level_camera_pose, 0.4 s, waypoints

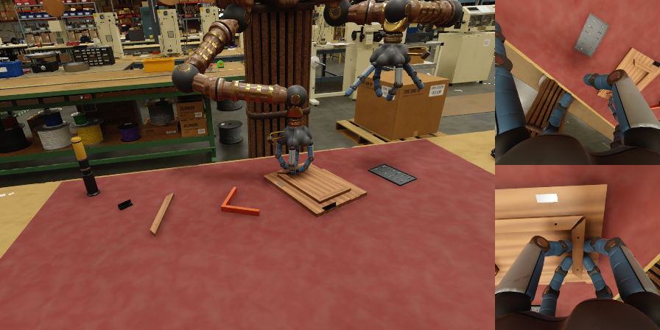R 157 553 1068, 0 100 0, 29 0 96, 31, tips 0 -26 178, 26 2 178, 2 25 178, -25 -2 178. L 499 294 1133, 0 100 0, 18 0 -98, 40, tips 0 30 179, 146 0 158, 0 -30 179, -146 0 157. Base. Camera 589, -2 44 90, 100 5 0
R539638517500600500529500596031t500500500i500500500m500500500r500500500 L625573533500600500518500402040t500500500i500500500m500500500r500500500 B500500500

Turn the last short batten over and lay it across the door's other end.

R539637517500600500529500596016t500505497i493494497m496493496r507505497 Lt500499500r499500499
